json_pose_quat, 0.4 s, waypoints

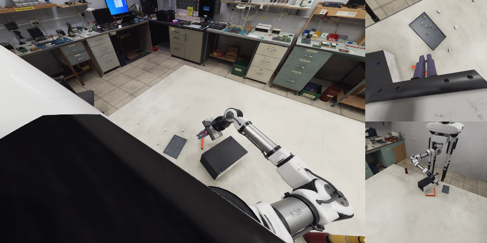R 608 189 117, -32 51 -80, 42 83 36, 6. Base. Head 35 50. Camera 233 44 711, 53 37 -77, 57 -82 0
{"arm": {"position": [0.608, 0.189, 0.117], "rotation": [0.216, -0.171, -0.933, -0.234], "gripper": 0.006}, "base": [0.000, 0.000, 0.000], "head": [0.611, 0.872]}

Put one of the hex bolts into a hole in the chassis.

{"arm": {"position": [0.638, 0.132, 0.131], "rotation": [0.322, -0.328, -0.829, -0.317], "gripper": 0.000}, "head": [0.609, 0.872]}
